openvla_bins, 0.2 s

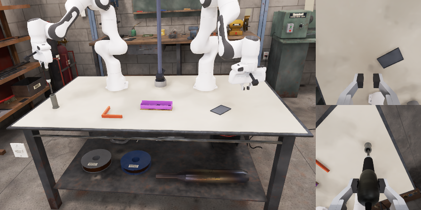R -733 -253 1481, 2 91 41, -75 -26 61, 35. L 505 -99 1316, 5 90 44, -99 9 -7, 18. Camera 674, -5 -90 -43

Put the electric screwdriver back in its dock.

128 133 131 128 128 128 1 128 128 128 128 128 128 57
